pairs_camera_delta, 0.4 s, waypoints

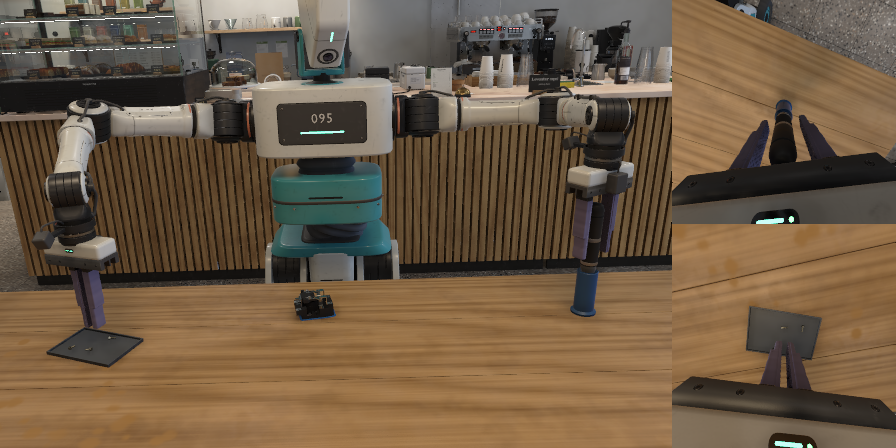R -463 184 1053, 4 95 32, -94 -7 33, 9. L 499 48 1074, 3 94 33, 88 -18 45, 56. Base. Camera 552, -4 -94 -33

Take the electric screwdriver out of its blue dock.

R: position x=-39 y=+8 z=-5 rotation rx=+0.0 ry=-4.6 rz=-1.8 grip=+1 | L: position x=+0 y=-1 z=+0 | base forward=+0 left=+0 turn_left=+0.0
